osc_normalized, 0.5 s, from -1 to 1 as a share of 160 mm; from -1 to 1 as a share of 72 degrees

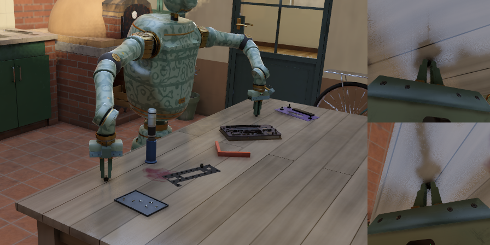R 330 -743 24, 0 0 -100, 72 69 0, 12. L 414 338 24, 0 0 -100, -52 -85 0, 9. Base. Camera 1328 -1839 692, -51 81 -30, 84 54 5

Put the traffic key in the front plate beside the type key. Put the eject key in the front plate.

[0.001, 0.002, 0.001, 0.000, 0.000, 0.000, 0.93, 0.001, -0.005, -0.001, 0.000, 0.000, 0.000, 1.00, 0.000, 0.000, 0.000]
